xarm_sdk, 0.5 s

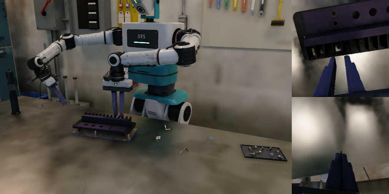R 426 -338 53, -42 21 -88, -38 -92 -3, 1. L 425 66 70, -1 0 -100, 33 -94 0, 20. Base. Camera 1260 807 495, -78 -55 -29, -57 82 0
right.set_servo_cartesian([426.4, -337.7, 53.0, -177.8, 28.0, -21.5])
right.set_gripper_position(8)
left.set_servo_cartesian([425.3, 66.5, 69.9, -179.8, 0.3, 19.6])
left.set_gripper_position(130)
base.move(0.0, 0.0, 0.0)

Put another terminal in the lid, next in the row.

right.set_servo_cartesian([429.7, -222.4, 68.9, -171.8, 35.5, -20.4])
right.set_gripper_position(0)
left.set_servo_cartesian([406.3, 29.6, 113.3, -179.6, -6.4, 4.4])
left.set_gripper_position(183)
base.move(-0.2, 0.0, 0.0)
